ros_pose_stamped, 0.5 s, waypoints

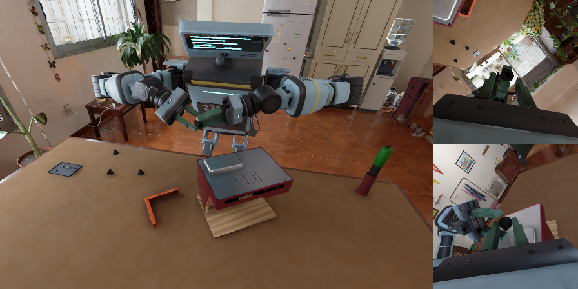R 545 -11 347, 36 88 -31, 68 -48 -56, 28. L 539 6 353, 36 -89 -30, 64 0 77, 42. Base. Camera 1099 147 649, -82 -14 -55, -19 98 3
right_pose: {position: {x: 0.5448, y: -0.0108, z: 0.3471}, orientation: {x: -0.780, y: -0.219, z: -0.361, w: 0.462}}
right_gripper: {position: 0.0278}
left_pose: {position: {x: 0.5385, y: 0.0057, z: 0.3534}, orientation: {x: 0.702, y: 0.393, z: -0.075, w: 0.588}}
left_gripper: {position: 0.0420}
base: {forward: 0.0000, left: 0.0000, turn_left: 0.000}

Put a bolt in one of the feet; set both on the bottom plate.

right_pose: {position: {x: 0.5446, y: -0.0106, z: 0.3472}, orientation: {x: -0.780, y: -0.219, z: -0.361, w: 0.463}}
right_gripper: {position: 0.0004}
left_pose: {position: {x: 0.5404, y: 0.0005, z: 0.3511}, orientation: {x: 0.700, y: 0.396, z: -0.073, w: 0.589}}
left_gripper: {position: 0.0020}
